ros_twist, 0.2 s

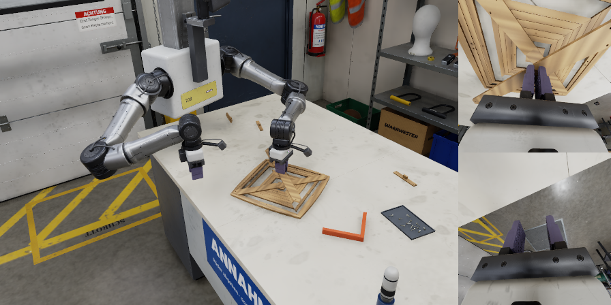R 411 -329 179, 0 0 -100, 87 -50 0, 40. L 548 -19 85, 0 0 -100, 16 -99 0, 7. Base. Camera 1285 -1017 896, -62 60 -51, 72 69 -6

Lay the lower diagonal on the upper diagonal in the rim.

right_twist: {linear: {x: 0.000, y: 0.000, z: 0.000}, angular: {x: 0.00, y: 0.00, z: 0.00}}
right_gripper: {position: 0.040}
left_twist: {linear: {x: 0.000, y: 0.000, z: -0.087}, angular: {x: 0.04, y: 0.06, z: 0.08}}
left_gripper: {position: 0.000}
cmd_vel: {linear: {x: 0.000, y: 0.000}, angular: {z: 0.00}}
